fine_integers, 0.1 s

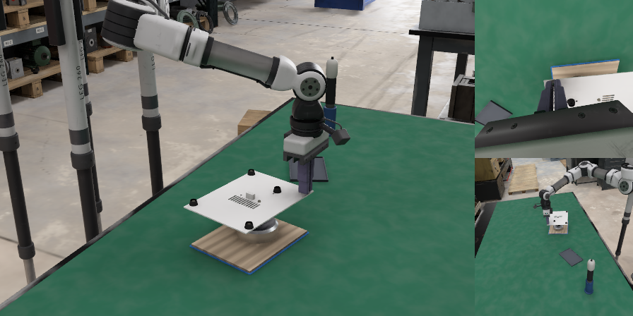R 750 -183 113, 1 0 -100, -10 -100 0, 4. Base. Camera 1153 -1236 670, -43 81 -40, 88 47 -1
74999,-18267,11293,-31366,1534,-153,448,0,0,0

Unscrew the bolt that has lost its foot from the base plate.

75003,-18271,11193,-31353,1457,-78,48,2,-1,0
